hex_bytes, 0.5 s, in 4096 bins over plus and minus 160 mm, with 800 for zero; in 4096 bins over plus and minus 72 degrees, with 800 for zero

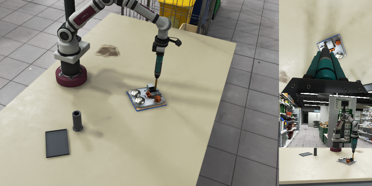R 157 890 1273, 0 100 0, -13 0 -99, 33. Camera 1820, 4 64 77, 100 -7 0

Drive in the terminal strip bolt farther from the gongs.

7FC80B80C8048032039C8
